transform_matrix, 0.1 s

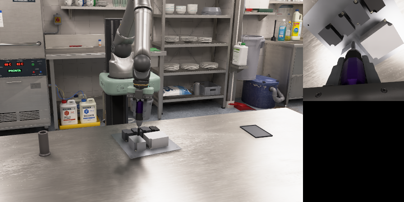R 510 -34 144, 8 -7 -99, 47 88 -2, 31. Base. Camera 1755 -408 595, -91 31 -29, 32 95 2
matrix: -0.878 0.473 0.080 0.510 0.469 0.881 -0.065 -0.034 -0.101 -0.020 -0.995 0.144; gripper: 0.031
base: 0.000 0.000 0.000

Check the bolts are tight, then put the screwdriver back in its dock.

matrix: -0.828 0.555 0.081 0.511 0.551 0.832 -0.069 -0.034 -0.105 -0.012 -0.994 0.141; gripper: 0.000
